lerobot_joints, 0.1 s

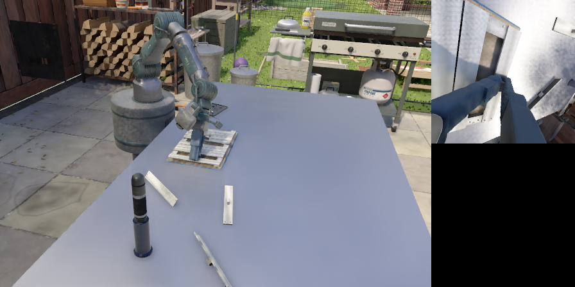R joints 46 46 79 -33 38 156, 485 -592 29, 1 -49 -87, 1 -87 49, 6. Torso joints 6. Base. Camera 832 -1678 668, -21 86 -45, 97 26 4
{"j1.pos": 46.1, "j2.pos": 45.9, "j3.pos": 78.6, "j4.pos": -32.9, "j5.pos": 37.7, "j6.pos": 156.1, "grip.pos": 7, "t1.pos": 6.2, "forward.pos": 0.0, "left.pos": 0.0, "turn_left.pos": 0.0}

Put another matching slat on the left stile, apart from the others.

{"j1.pos": 46.2, "j2.pos": 46.1, "j3.pos": 78.3, "j4.pos": -32.7, "j5.pos": 37.8, "j6.pos": 155.8, "grip.pos": 11, "t1.pos": 6.1, "forward.pos": 0.0, "left.pos": 0.1, "turn_left.pos": 0.0}
